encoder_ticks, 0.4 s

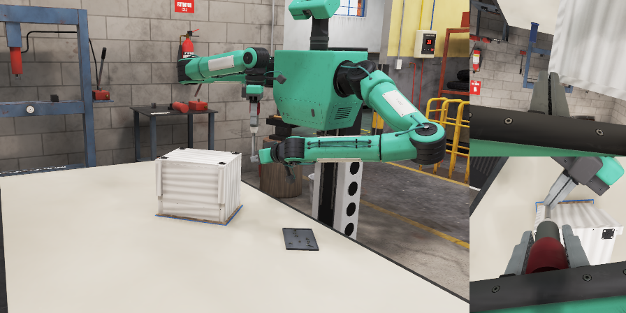R joints 91 8 -80 107 -87 99 -35, 438 78 331, 1 1 -100, 72 70 1, 36. L joints 45 60 -71 120 126 -34 108, 439 90 196, 0 -94 -34, 100 0 0, 1. Torso joints 669. Base. Camera 1371 1210 559, -58 -78 -24, -80 60 2
3085,2144,1136,3265,1061,3172,1646,36,2565,2730,1241,3415,3477,1666,3279,1,669,0,0,2048

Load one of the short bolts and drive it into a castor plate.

3086,2143,1137,3263,1064,3173,1645,27,2562,2732,1244,3415,3481,1664,3275,16,669,0,0,2048
